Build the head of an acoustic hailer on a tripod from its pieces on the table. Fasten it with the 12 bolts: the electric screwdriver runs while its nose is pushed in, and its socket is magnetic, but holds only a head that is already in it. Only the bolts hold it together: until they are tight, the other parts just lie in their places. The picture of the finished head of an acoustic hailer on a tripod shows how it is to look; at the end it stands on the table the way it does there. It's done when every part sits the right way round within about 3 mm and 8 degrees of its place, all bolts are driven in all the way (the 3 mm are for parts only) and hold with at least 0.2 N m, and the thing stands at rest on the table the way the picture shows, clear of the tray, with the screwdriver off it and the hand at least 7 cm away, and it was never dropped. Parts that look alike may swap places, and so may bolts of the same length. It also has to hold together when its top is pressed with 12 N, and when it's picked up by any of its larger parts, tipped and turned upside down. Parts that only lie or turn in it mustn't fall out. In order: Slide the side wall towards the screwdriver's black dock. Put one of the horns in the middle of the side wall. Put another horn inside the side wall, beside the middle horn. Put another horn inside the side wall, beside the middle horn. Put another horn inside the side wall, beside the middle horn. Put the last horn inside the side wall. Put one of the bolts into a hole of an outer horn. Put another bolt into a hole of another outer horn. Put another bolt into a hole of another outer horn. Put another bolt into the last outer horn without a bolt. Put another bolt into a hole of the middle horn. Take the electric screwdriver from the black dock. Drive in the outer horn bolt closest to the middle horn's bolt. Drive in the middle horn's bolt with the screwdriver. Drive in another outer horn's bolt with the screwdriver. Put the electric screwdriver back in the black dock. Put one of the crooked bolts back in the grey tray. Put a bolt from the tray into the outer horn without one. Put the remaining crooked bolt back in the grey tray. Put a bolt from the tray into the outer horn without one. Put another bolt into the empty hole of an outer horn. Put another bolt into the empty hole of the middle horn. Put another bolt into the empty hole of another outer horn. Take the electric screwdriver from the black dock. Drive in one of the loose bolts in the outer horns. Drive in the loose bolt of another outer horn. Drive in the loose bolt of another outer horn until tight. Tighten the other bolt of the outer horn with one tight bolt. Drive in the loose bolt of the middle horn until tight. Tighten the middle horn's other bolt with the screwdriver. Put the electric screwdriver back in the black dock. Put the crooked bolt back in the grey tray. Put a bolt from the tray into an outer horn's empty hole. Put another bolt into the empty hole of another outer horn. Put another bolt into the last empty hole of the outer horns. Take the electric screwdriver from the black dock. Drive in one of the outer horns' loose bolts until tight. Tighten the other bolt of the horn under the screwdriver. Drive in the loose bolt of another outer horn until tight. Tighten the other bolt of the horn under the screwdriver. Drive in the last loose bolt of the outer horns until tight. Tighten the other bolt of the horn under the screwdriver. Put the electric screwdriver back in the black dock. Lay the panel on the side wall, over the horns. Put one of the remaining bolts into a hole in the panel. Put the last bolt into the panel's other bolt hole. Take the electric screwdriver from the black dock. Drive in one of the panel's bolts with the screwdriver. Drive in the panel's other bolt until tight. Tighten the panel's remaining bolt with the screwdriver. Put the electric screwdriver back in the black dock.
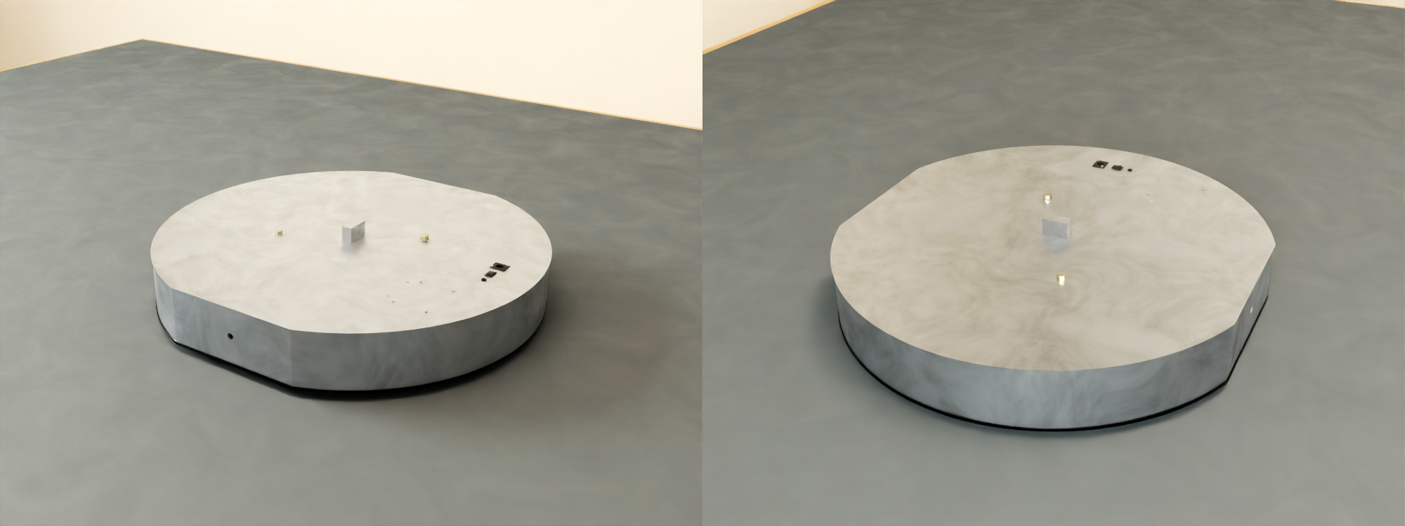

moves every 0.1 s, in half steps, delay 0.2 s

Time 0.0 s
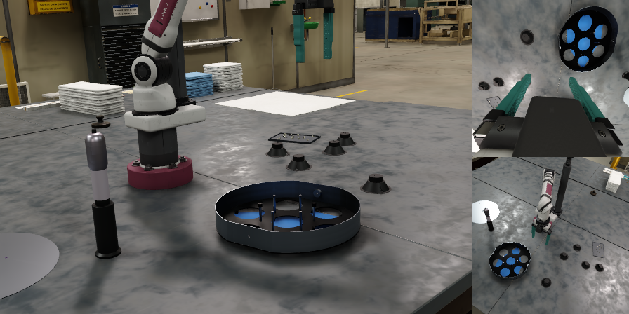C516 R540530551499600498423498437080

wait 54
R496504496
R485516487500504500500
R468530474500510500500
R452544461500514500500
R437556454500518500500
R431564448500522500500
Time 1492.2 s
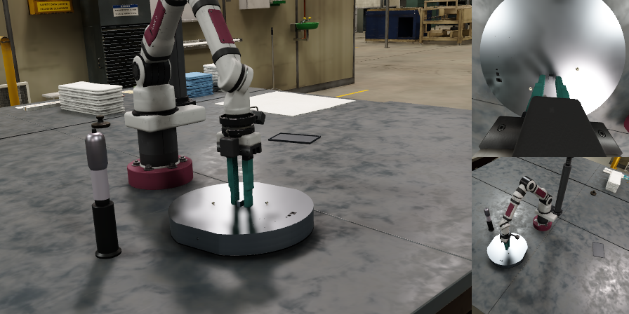C516 R498595506499600500422499563021

hold
hold
hold
hold
hold
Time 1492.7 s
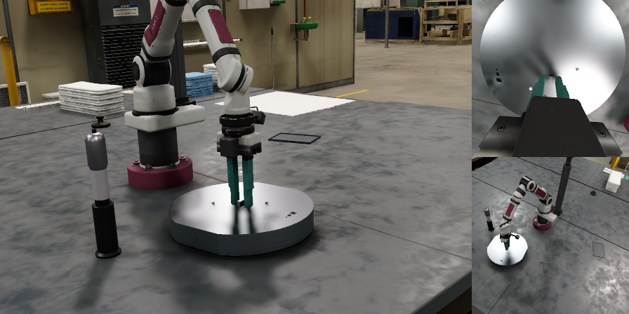C516 R498595506499600500422499563021

hold
hold
hold
hold
hold
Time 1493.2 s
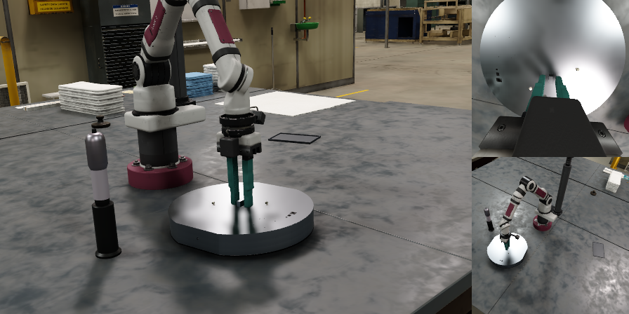C516 R498595506499600500422499563021

hold
hold
hold
hold
hold
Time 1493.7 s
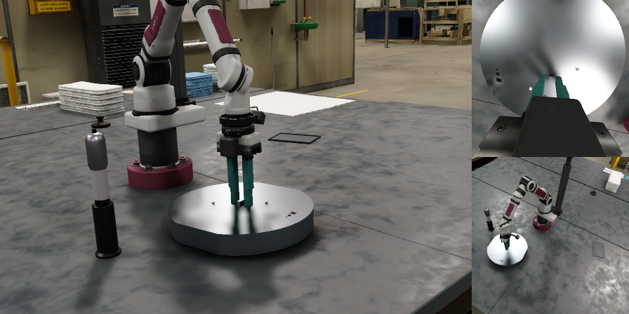C516 R498595506499600500422499563021

hold
hold
hold
hold
hold
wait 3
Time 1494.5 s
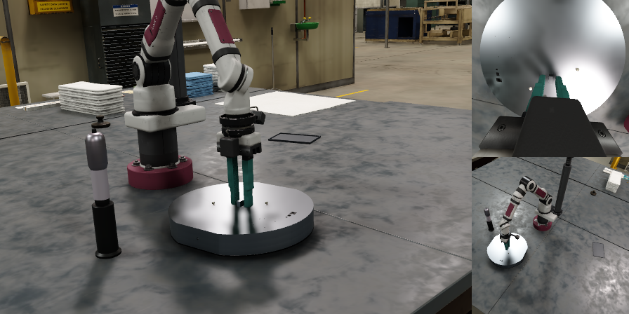C516 R498595506499600500422499563021

hold
hold
hold
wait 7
R498502498
hold
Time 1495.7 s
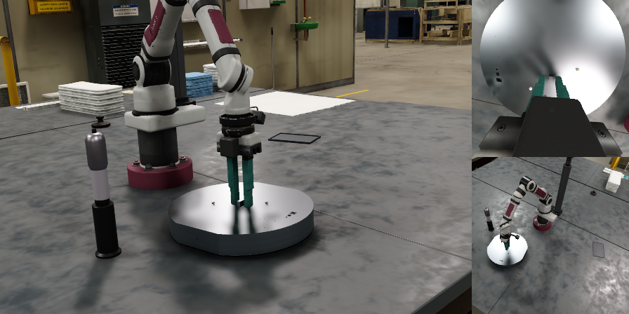C516 R498595506499600500422499563021

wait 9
R500500498
R502500498
hold
hold
R500500500502500500500
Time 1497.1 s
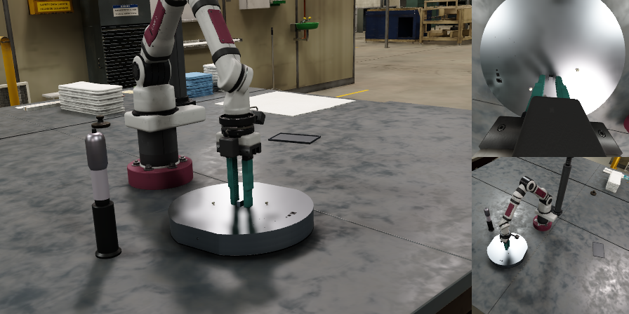C516 R498595505499600500422499563021

hold
hold
hold
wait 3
R500500500500500500497
hold
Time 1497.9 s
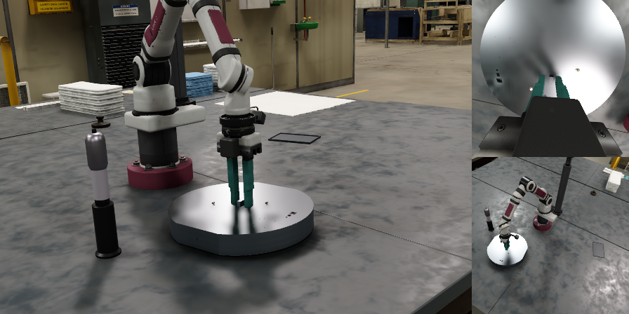C516 R498595505499600501422498563021

hold
R500500500500500500497
hold
R500500502500500500497
hold
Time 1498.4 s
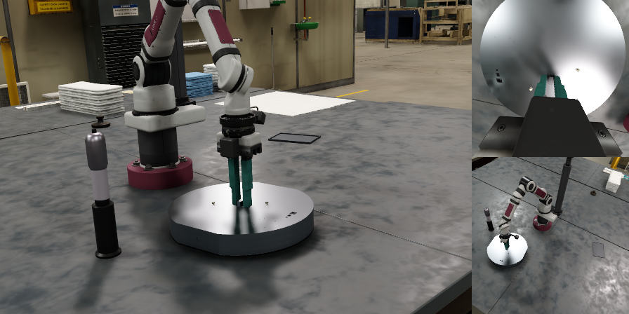C516 R499595505499600501422498563015

R500500500500500500497
hold
R500500500500500500497
hold
hold
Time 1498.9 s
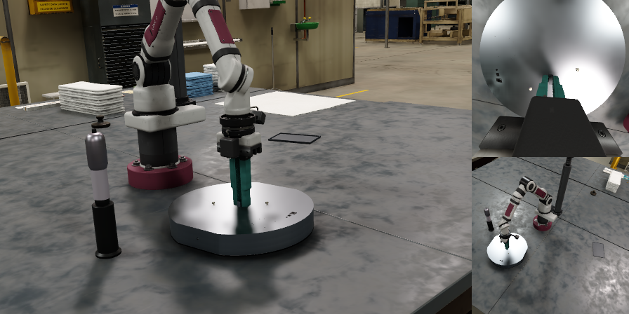C516 R498595505499600501422498563007

hold
hold
hold
hold
hold
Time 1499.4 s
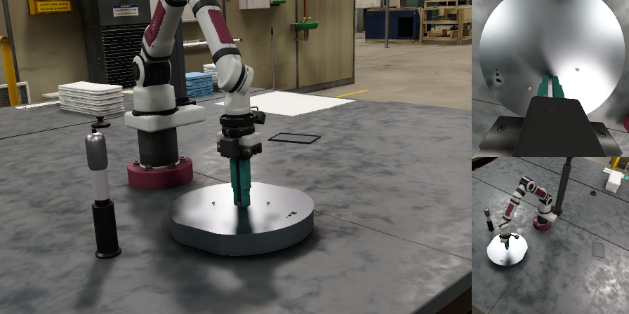C516 R499595505499600501422498563007

hold
hold
hold
hold
hold
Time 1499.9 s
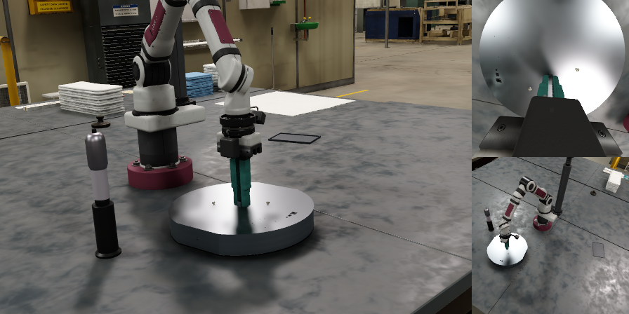C516 R499595505499600501422498563007

hold
hold
R500500500500500500514
hold
hold
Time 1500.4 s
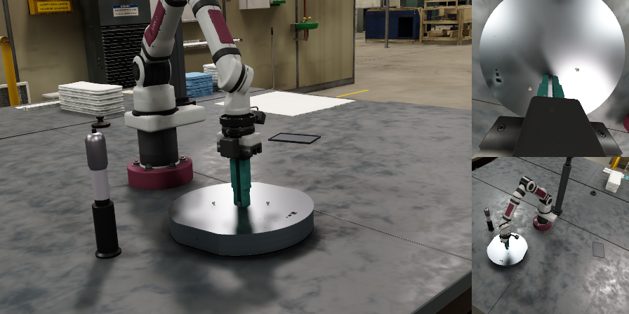C516 R499595506499600501422498563007

hold
hold
hold
hold
hold
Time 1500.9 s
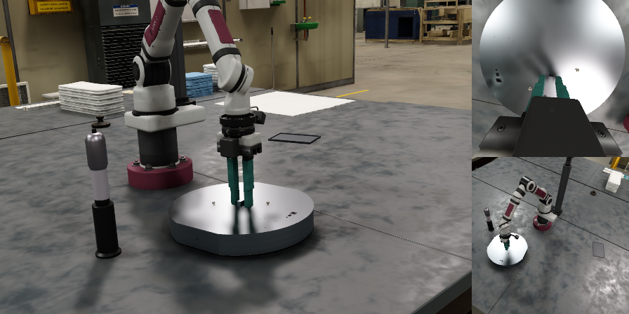C516 R499595506499600501422498563021

hold
hold
hold
hold
hold
hold
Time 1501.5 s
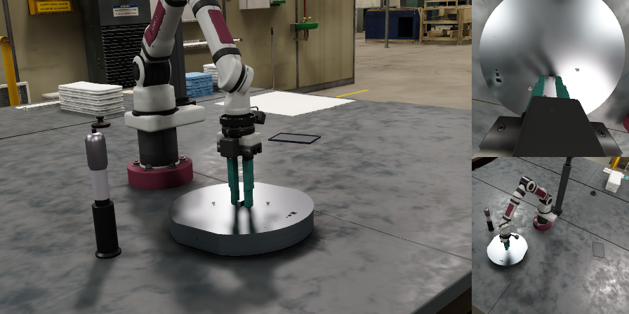C516 R499595505499600501422498563021

hold
hold
hold
hold
hold
hold
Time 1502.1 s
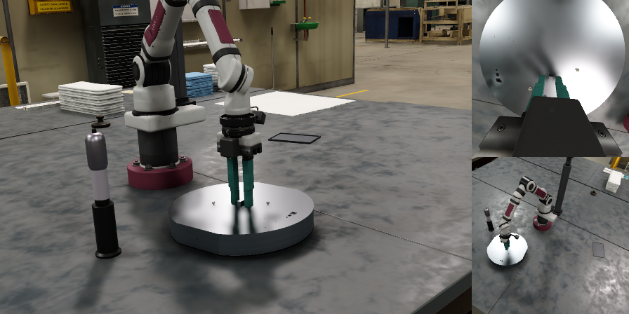C516 R499595505499600501422498563021

hold
hold
hold
hold
hold
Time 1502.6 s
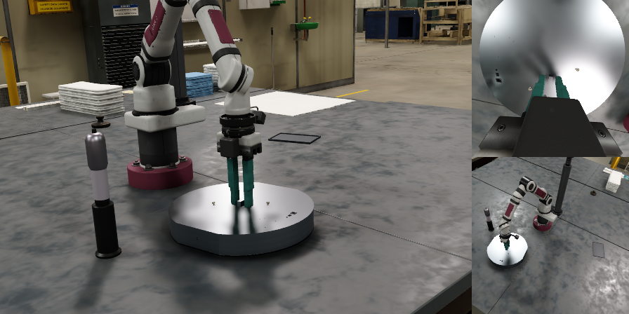C516 R499595505499600501422498563021

hold
hold
hold
hold
hold
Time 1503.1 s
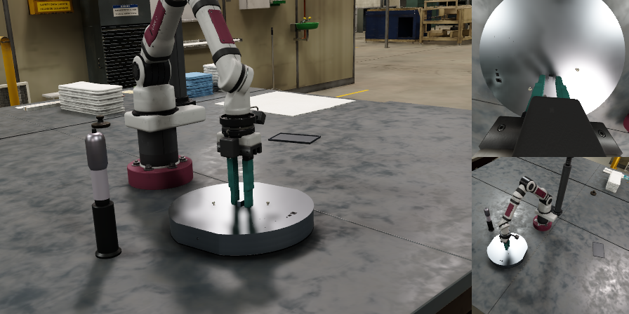C516 R499595505499600501422498563021

hold
hold
hold
hold
hold
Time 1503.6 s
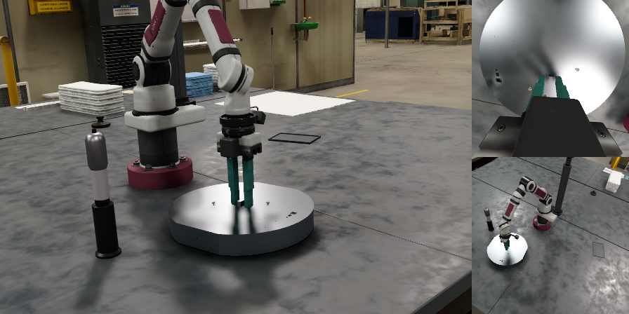C516 R499595505499600501422498563021

hold
hold
R500492500
R500476500500498500500
R486458501500494500500
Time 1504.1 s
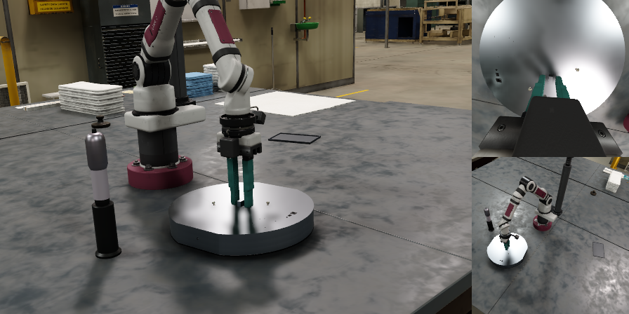C516 R499595506499600501422498562021

R462444500500488500500
R436442500500482500505
R416450501500478500500
R404460502500476502513
R398470504500474502500
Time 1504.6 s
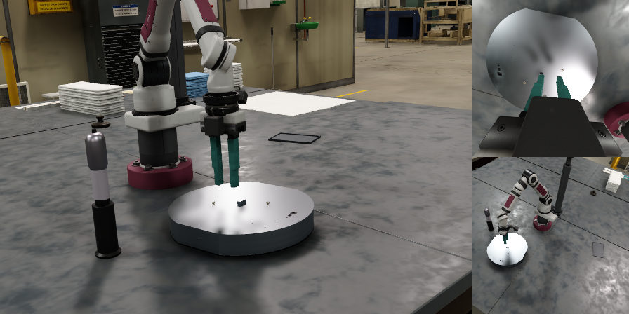C516 R487582506500600500415500553026

R398476504500474504516
R396478504500474504500
R394478502500474504509
R396476500500474504500
R400478496500476504500
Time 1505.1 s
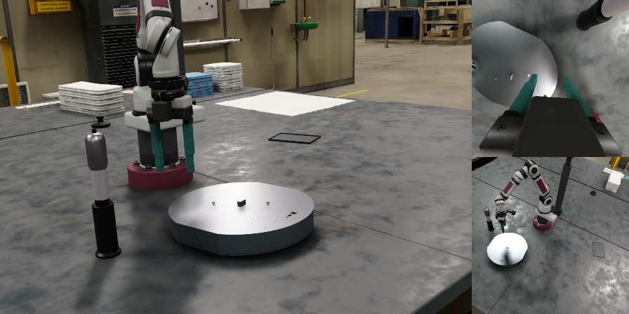C516 R461575507499600499405500532061

R407482487500478504500
R418486477500482504500
R438490466500484504500
R462494462500490502500
R482496467500494502500
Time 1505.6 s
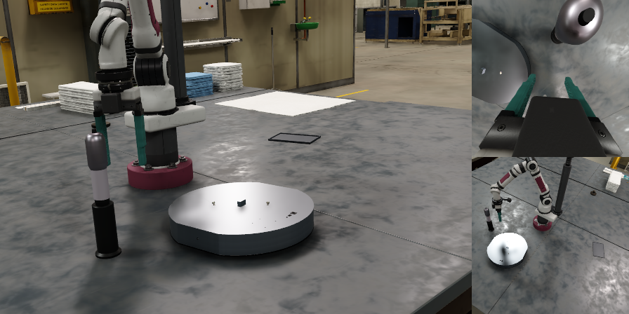C516 R439571503499600499401499515061

R493498476
R497500486
hold
hold
hold
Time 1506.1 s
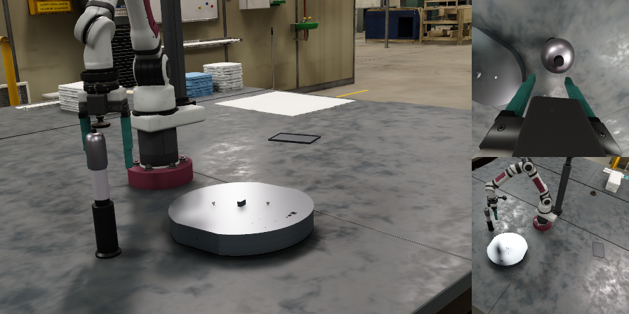C516 R437571498498600500401498512061

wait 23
R500500498500500500503
R497502486
R494506470500500500497
R494508460
R495508456500500500497
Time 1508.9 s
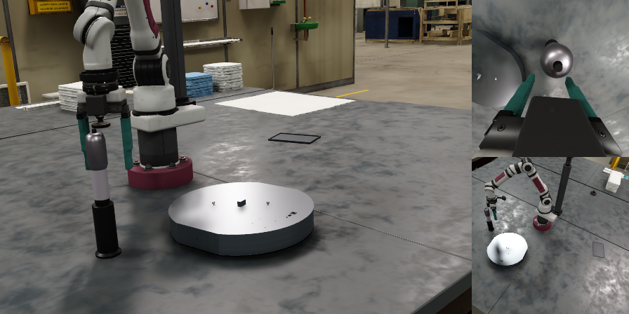C516 R436571495498600500401498512060

R496506458
R494504460498500500497
R496502468
R499502476498500500497
R499500488
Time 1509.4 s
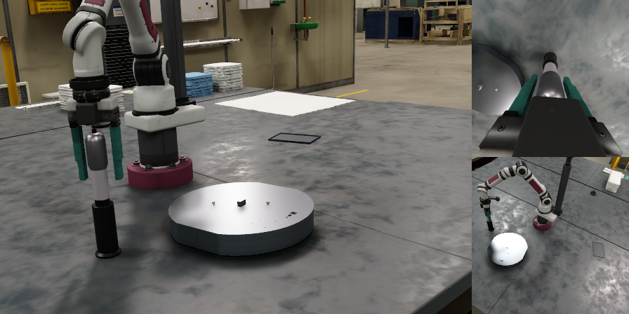C516 R435572485498600500401498512054

R500500496
hold
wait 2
R500500500500500500460
R500500500500500500460
R500500500500500500460
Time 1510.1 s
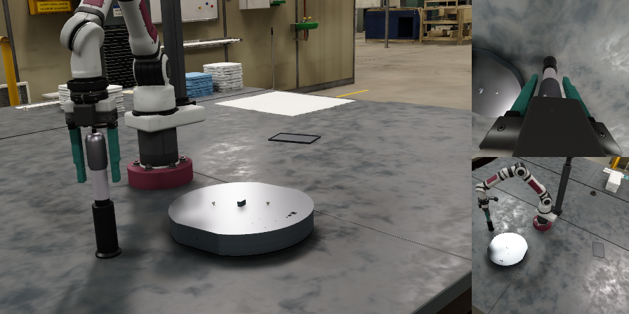C516 R435572483498600499401498512051

R500500500500500500460
R498500500500500500490
R498498500500500502490
R498498500500500502490
hold
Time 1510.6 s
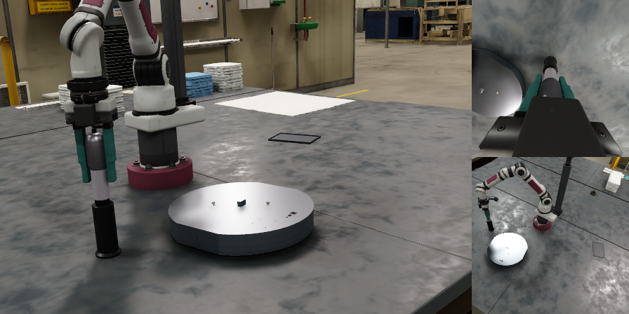C516 R435572483498600499401498512035

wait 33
R498488500
R498470500
R498448500
R500436500
R502430500
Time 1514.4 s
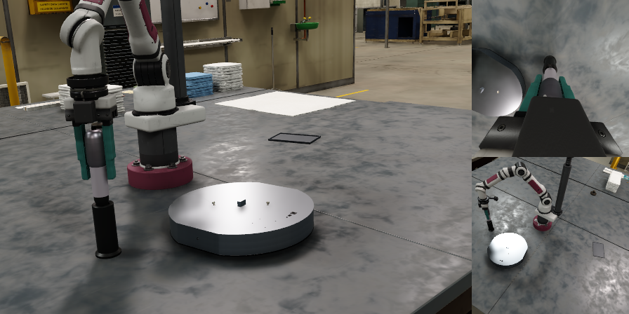C516 R435569484498600499401498513035

R502430500
R500430500
R500430500
R520438505500494500500
R551452515500488500500
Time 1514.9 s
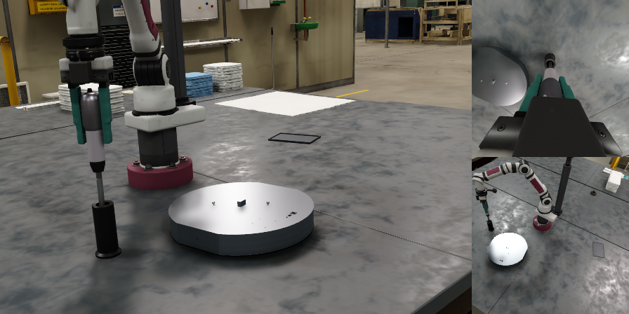C516 R435551484498600499401498513035

R580470523500482500500
R596486526502480500500
R602500526502478498500
R604506528502476498500
R604508528500474498500
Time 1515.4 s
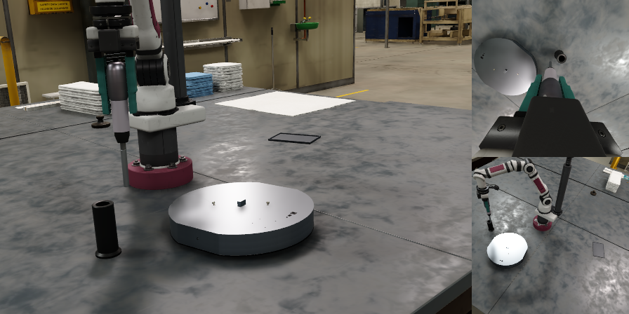C516 R451542488497600499400497500035

R600510528500474498500
R600510526502474498500
R602508528502474498500
R604508528502474498500
R608510526500474498500
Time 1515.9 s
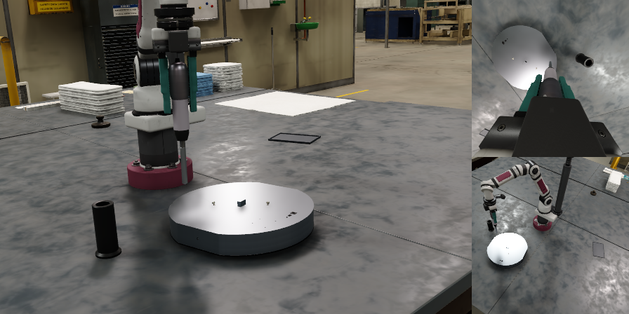C516 R477545495497600499403497477035

R604514524500476498500
R597518522500478498500
R583524521502482498500
R567528518502486498500
R547528511500490498500
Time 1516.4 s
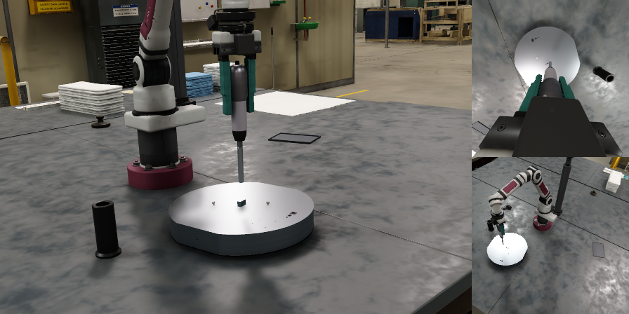C516 R502548502497600499410497457035

R526524506500492498500
R510516503
R502508500
hold
hold
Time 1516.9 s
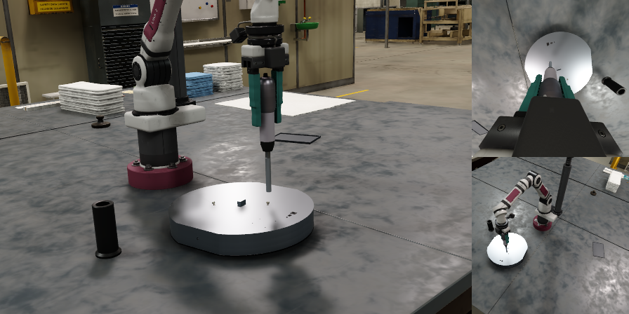C516 R511554504498600499413498451035

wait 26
R500500500
R498512504
R494526506
R494526508
R496514504
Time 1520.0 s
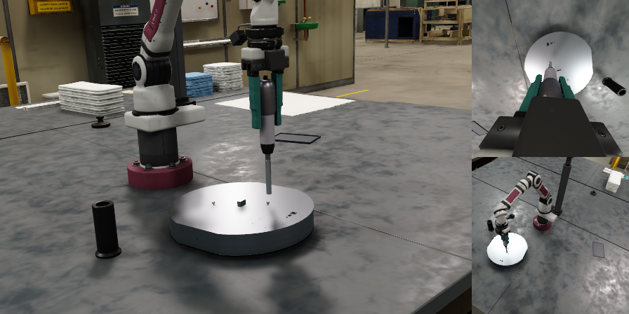C516 R511557504498600499413498451035

R498502502
hold
hold
hold
hold
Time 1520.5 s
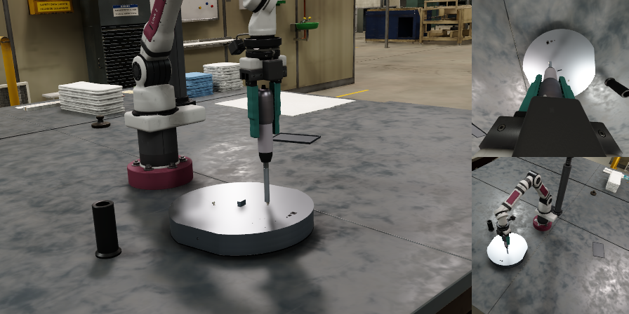C516 R510560505498600499413498451035

hold
R500500500
R500502500
R500504500
hold
R500502500
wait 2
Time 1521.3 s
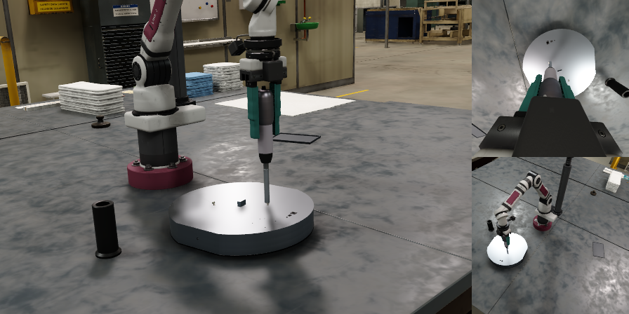C516 R510560505498600499413498451035

hold
hold
R500502498
hold
hold
hold
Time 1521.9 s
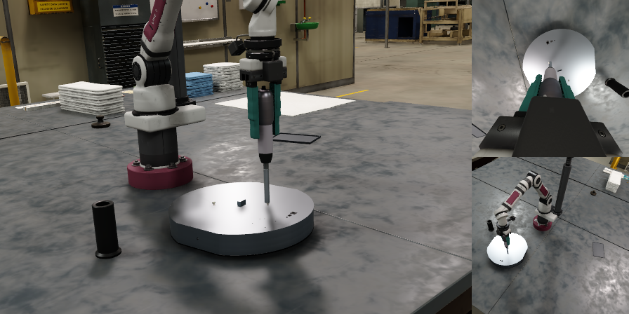C516 R510560505498600499413498451035

hold
hold
hold
hold
R500502498
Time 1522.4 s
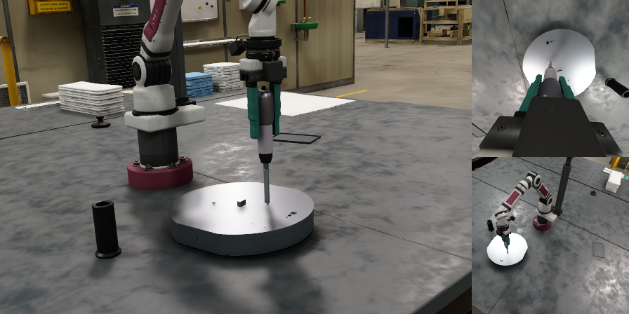C516 R510560505498600500413498451035

R498502496
hold
hold
hold
hold
